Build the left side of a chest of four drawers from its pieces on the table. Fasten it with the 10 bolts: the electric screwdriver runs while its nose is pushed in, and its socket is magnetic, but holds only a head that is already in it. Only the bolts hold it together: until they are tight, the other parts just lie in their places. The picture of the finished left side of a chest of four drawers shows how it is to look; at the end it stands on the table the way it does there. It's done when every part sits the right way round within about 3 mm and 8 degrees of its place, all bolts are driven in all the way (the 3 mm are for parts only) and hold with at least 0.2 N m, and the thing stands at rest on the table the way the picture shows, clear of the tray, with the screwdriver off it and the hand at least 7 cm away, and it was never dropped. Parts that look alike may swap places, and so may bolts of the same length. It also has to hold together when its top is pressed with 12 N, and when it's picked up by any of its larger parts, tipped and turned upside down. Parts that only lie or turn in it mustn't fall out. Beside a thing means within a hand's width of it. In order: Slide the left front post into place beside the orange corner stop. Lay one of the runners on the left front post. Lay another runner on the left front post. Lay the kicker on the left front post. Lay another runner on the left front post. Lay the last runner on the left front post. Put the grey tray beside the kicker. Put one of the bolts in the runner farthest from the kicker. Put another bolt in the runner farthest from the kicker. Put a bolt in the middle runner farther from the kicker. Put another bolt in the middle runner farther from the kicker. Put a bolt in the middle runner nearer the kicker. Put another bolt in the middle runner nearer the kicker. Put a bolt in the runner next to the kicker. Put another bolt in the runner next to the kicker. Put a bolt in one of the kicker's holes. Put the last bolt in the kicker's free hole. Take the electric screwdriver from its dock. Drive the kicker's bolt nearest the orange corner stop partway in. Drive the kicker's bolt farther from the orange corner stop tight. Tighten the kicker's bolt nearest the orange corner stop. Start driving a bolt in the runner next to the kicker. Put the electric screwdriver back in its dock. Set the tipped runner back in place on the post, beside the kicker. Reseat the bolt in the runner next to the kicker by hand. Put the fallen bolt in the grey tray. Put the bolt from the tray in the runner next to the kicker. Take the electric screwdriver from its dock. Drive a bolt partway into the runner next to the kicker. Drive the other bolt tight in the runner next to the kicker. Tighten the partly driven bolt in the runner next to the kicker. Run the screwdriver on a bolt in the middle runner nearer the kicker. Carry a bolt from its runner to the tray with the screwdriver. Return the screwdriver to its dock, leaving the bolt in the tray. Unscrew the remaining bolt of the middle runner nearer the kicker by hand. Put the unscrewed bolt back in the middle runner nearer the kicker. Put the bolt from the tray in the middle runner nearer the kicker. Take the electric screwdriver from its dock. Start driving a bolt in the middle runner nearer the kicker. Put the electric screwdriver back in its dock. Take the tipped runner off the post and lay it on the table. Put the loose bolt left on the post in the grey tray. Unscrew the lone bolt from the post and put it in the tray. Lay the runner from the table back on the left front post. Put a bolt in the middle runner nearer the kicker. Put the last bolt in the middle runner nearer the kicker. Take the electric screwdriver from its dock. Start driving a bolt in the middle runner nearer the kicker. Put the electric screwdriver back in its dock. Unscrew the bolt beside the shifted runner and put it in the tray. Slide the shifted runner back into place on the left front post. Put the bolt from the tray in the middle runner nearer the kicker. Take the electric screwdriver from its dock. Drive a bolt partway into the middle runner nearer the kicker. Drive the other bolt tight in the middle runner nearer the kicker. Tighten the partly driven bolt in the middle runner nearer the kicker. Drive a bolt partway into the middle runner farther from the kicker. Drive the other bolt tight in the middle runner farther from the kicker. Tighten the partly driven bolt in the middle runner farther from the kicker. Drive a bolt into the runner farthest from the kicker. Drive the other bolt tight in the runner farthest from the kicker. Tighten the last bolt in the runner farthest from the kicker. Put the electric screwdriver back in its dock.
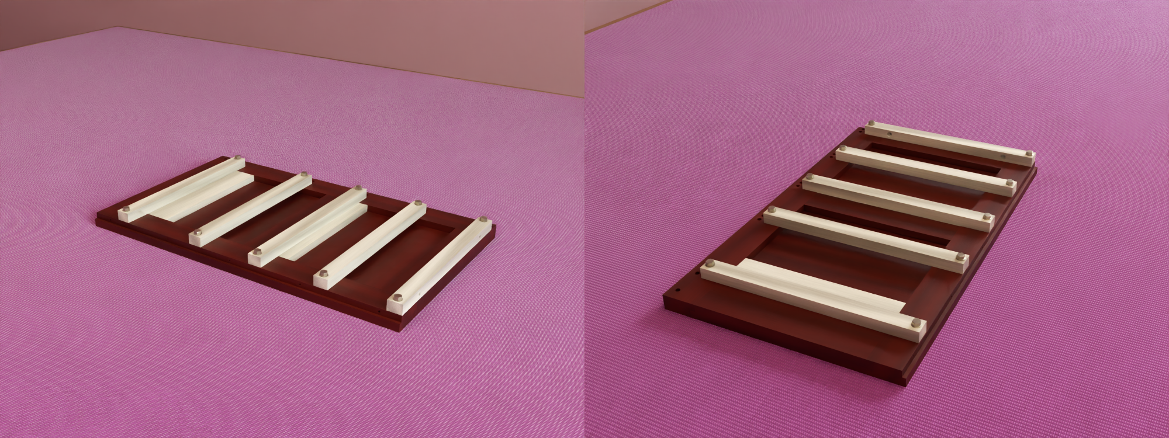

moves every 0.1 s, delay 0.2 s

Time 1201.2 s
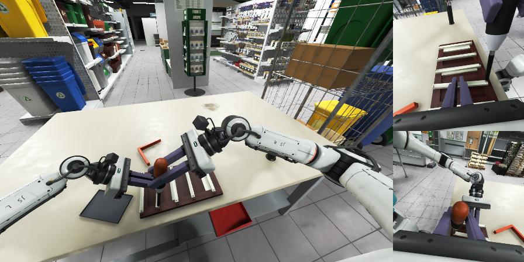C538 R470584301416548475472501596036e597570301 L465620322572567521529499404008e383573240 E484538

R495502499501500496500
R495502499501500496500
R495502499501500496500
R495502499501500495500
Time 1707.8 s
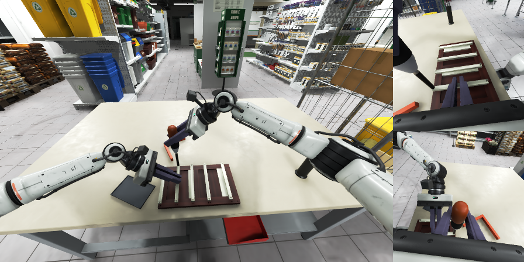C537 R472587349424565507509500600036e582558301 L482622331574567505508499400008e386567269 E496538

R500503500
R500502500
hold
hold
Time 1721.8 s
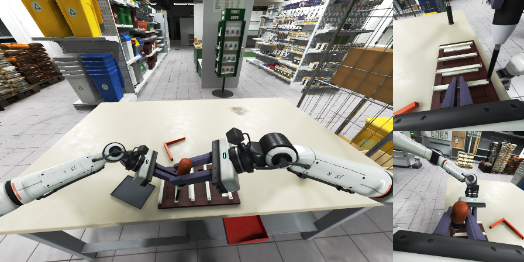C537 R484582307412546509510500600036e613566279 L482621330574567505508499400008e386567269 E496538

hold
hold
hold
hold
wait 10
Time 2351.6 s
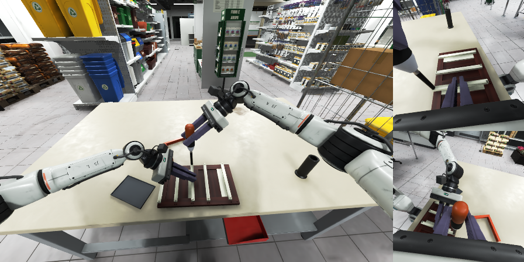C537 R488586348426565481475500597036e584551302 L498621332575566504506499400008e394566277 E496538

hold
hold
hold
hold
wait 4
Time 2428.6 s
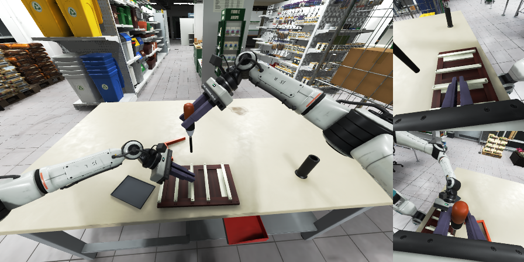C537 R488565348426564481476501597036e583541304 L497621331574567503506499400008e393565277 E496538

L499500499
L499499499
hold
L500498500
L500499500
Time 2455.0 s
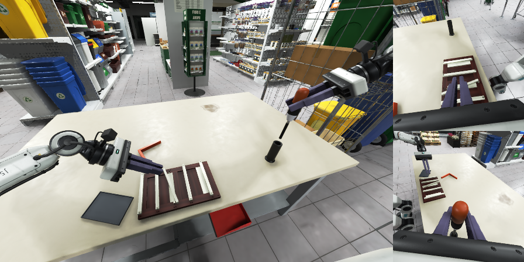C538 R589557362426564521529501596036e625537278 L467598324571568517525498403008e378554249 E484538

hold
R499499500
hold
hold
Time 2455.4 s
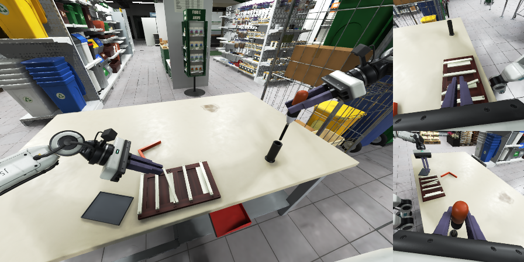C538 R589559362427565521529501596036e626538278 L467598325571568517525498403008e378554249 E484538

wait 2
R500504499
R500511500
R500519500
R500526500
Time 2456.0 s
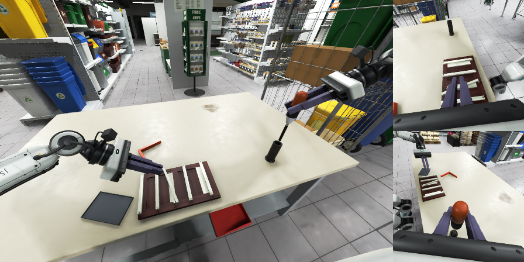C538 R589560362427565521529501596036e626538277 L467598324571568517525498403008e378554249 E484538

R500531499
R500533499
R501534499
R501533499
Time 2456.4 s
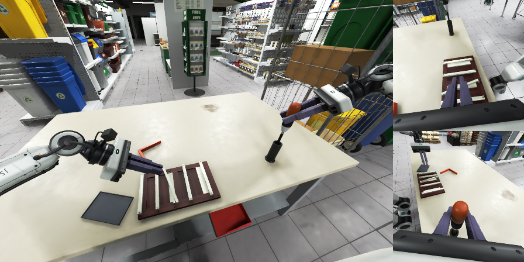C538 R588572362427564521528501596036e627539275 L467598324571568517525498403008e378554249 E484538

R501527500
R501519500
R500513499
R500509499
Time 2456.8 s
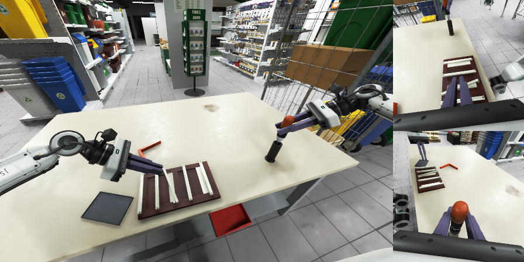C538 R589586362427564521528501596036e628541273 L467598324571568517525498403008e378554249 E484538

R500506499
R500505500
R499504500
hold
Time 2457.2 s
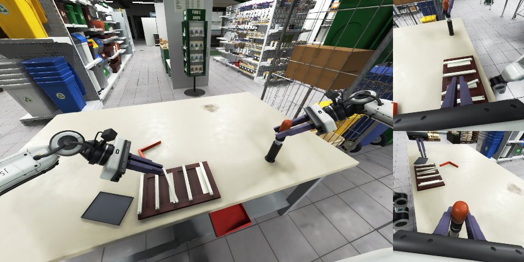C538 R589590362427565521529501596036e628542273 L467598324571568517525498403008e378554249 E484538

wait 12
R498500500500500501535
hold
hold
hold
hold
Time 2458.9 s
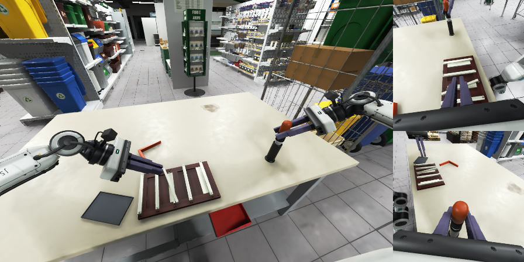C538 R589591362427565521529501596037e628542273 L467598325571568517525498403008e378554249 E484538

hold
R501500500
R506495498
R512489497
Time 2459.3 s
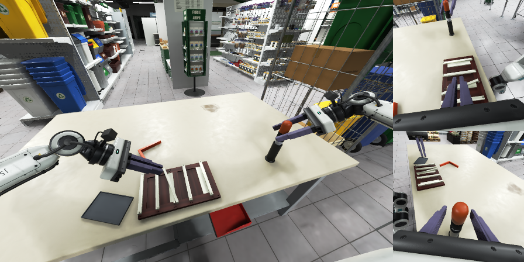C538 R588591362427564521529501596071e628542273 L467598325571568517525498403008e378554249 E484538

R518484495
R521481494
R523480493
R522481494
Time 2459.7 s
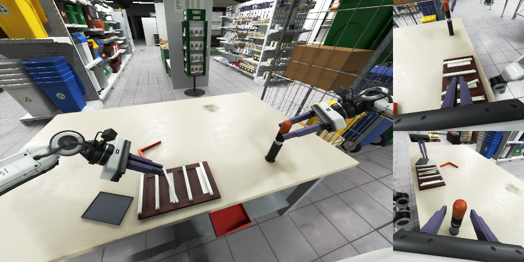C538 R594585360427564522529501596071e628541273 L467598325571568517525498403008e378554249 E484538

R518485495
R512490496
R506495498
hold
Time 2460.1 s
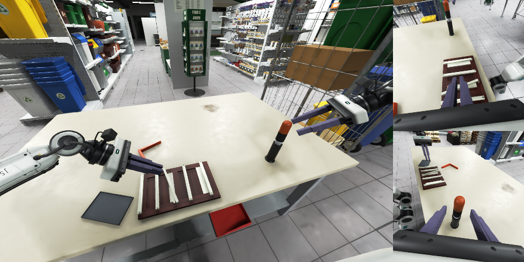C538 R603578358427564522529501596071e629540272 L467598325571568517525498403008e378554249 E484538

hold
hold
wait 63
L500500500500501500522
L501501499501503502500
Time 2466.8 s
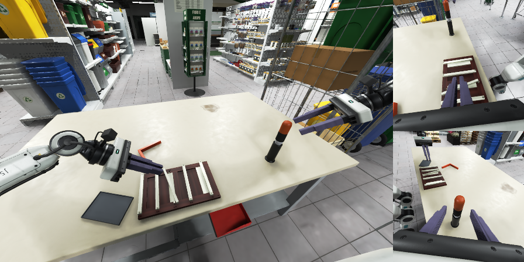C538 R604577357427564521529501596071e628540272 L467598325571568517525498403008e378554249 E484538

L502503499503505505500
L503505498506507508500
L504507498507510511500
L504508497507512512500
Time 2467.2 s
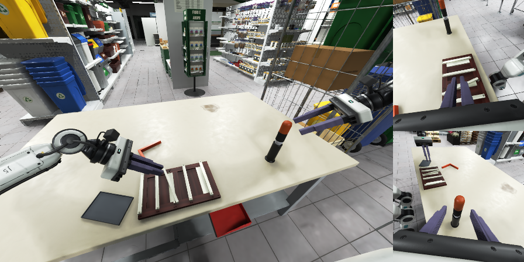C538 R604577357427565521529501596071e628540272 L468599324569571516520503402022e379554250 E484538

L504508497507512512500
L505508497507513512500
L504507497507513513500
L503507497506513513500
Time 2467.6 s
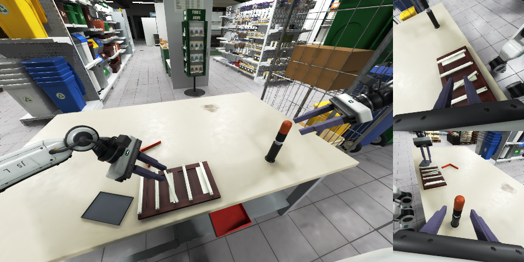C538 R604577357427565521529501596071e628540272 L470602322558580513500516401030e382551255 E484538

L504507497506514512500
L504508497505515512500
L504508496504514512500
L504507497504514511500
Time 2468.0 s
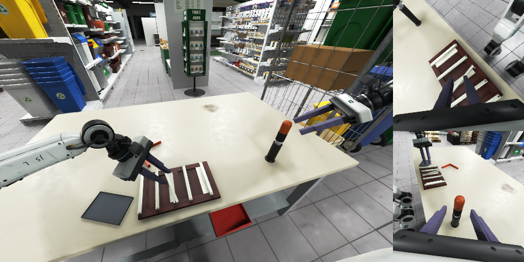C538 R604577358427565521529501596071e628540272 L473605321545589510476523406030e386548261 E484538

L504507497503515511500
L504507497503515511500
L504507496502515511500
L504506496501516511500
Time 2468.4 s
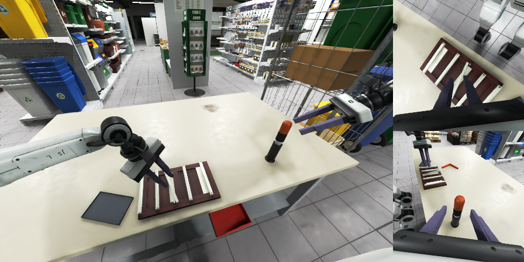C538 R604577358427565521529501596071e628540272 L475609319531595507452522415030e392545267 E484538

L504506497501516511500
L504506497501516511500
L504506497500516511500
L504506497500515510500
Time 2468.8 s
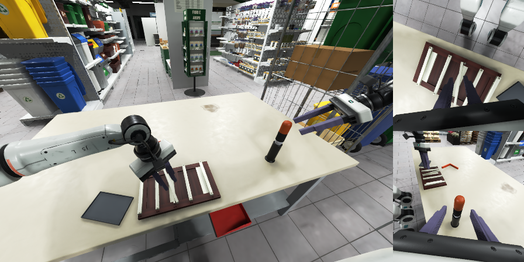C538 R604577357427565521529501596071e628540272 L477612317516599504430514430030e400543273 E484538

L503508497499514509500
L502511498499511507500
L502516499500507505500
L501518499500504502500
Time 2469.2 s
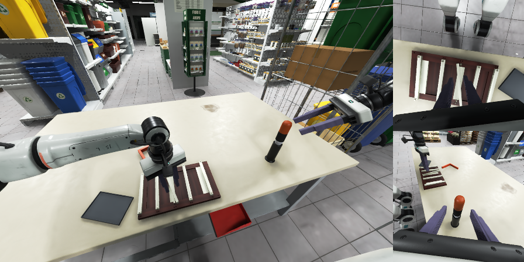C538 R604577357427565521529501596071e628540272 L478615316503600501415503447030e409541278 E484538

L500516500
L500510500500500500500
hold
hold
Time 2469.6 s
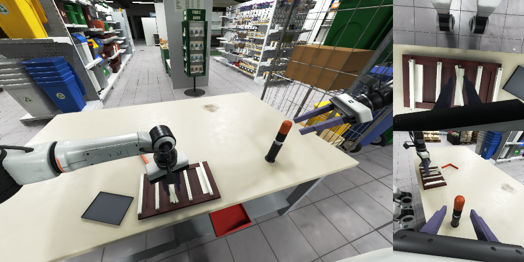C538 R604577357427565521529501596071e628540272 L478622315500600501412500452030e413544280 E484538

hold
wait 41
L500501500
L500504500
L500507500501500501500
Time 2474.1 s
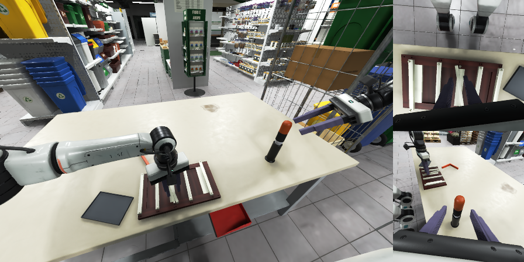C538 R604577357427564521529501596071e628540272 L479623315499600501412500452030e413544280 E484538

L500508500
L500507500
L500504500
hold
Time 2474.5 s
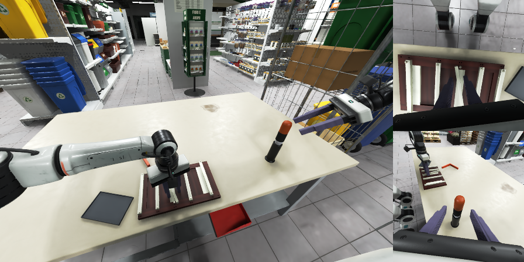C538 R604577357427564521529501596071e628540272 L479625315498600501412499452030e414545280 E484538

L500501500501500500470
hold
hold
hold
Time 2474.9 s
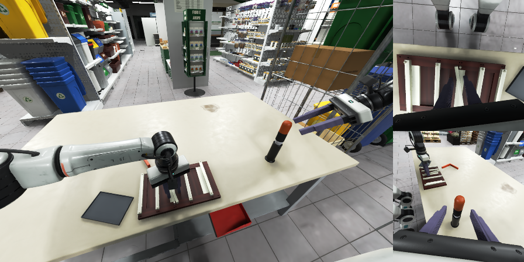C538 R604577357427564521529501596071e628540272 L479626315499600503412500452030e413546280 E484538

hold
hold
hold
hold
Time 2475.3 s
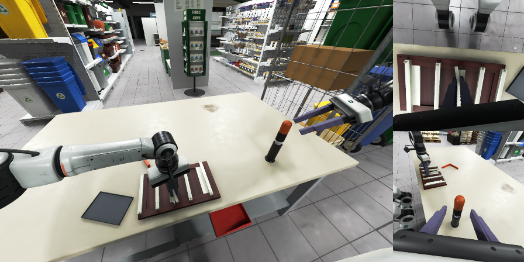C538 R604577358427564521529501596071e628540272 L479626315499600503412500452008e413546280 E484538

hold
hold
hold
hold
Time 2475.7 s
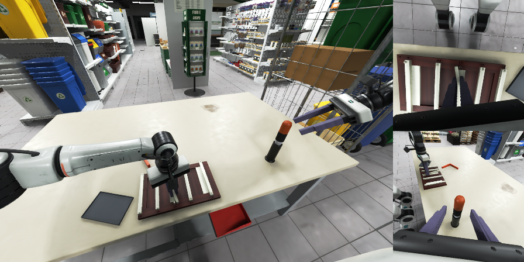C538 R604577358427564521529501596071e628540272 L479626315499600503412500452008e413546280 E484538

hold
hold
hold
hold
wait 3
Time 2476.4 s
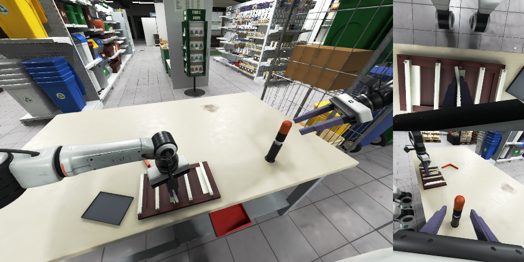C538 R604577358427564521529501596071e628540272 L479626315499600503412500452008e413546280 E484538

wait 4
R500496500500500500464 L500497500
R500487500 L501488500
R500475500 L503478500501499498500
R500463500 L507473501503498496500
R492461498497500500500 L513474501506497493500e491486497
